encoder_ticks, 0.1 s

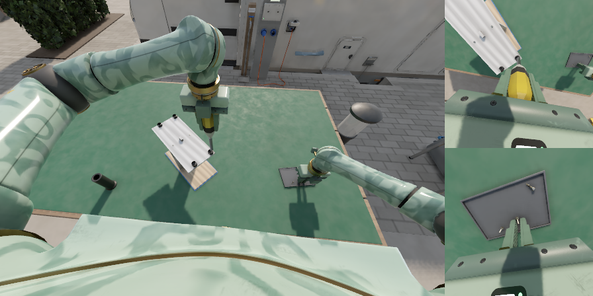R joints 36 50 -65 86 79 -79 51, 397 -338 16, -1 0 -100, 10 -100 0, 8. L joints 85 26 -76 109 131 -128 128, 404 74 343, 0 0 -100, 1 -100 0, 33. Torso joints 413. Base. Head 5 57. Camera 113 7 677, 54 5 -84, 9 -100 0
2463,2622,1306,3027,2945,1154,2631,8,3012,2338,1184,3290,3539,594,3505,33,413,0,0,2048,2109,2694

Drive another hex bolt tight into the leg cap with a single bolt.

2462,2621,1306,3025,2942,1156,2631,9,3012,2338,1184,3292,3538,595,3506,0,413,0,0,2048,2110,2694
